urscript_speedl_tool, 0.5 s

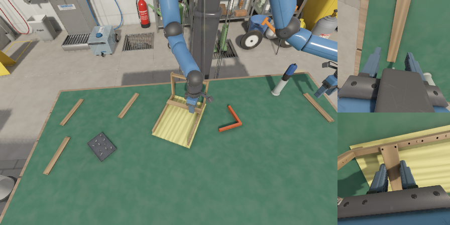R 86 745 549, 1 100 0, -40 0 -92, 29. L 793 721 598, 0 100 0, -98 0 -22, 56. Base. Camera 802, -5 81 58, 100 6 0

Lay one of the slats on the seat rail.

speedl(in_tool([-0.001, 0.002, -0.006, 0.00, -0.01, -0.03]), a=5) # right
rq_move(136) # right
speedl(in_tool([0.002, 0.004, 0.103, 0.00, 0.00, 0.00]), a=5) # left
rq_move(119) # left
set_base([0.000, 0.000, 0.000])
